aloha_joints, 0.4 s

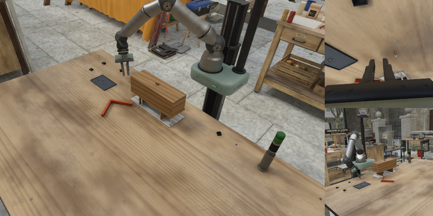R joints 42 48 -11 90 42 63 42, 468 -335 807, 25 46 -85, -88 48 0, 17. Torso joints 456. Base. Camera 1252 696 1620, -57 -51 -65, -70 71 6
[0.731, 0.831, -0.194, 1.578, 0.741, 1.108, 0.734, 0.16, 0.456, 0.000, 0.000, 0.000]

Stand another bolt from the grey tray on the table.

[0.435, 0.835, -0.389, 1.519, 0.463, 0.899, 0.941, 0.12, 0.456, 0.000, 0.000, 0.000]
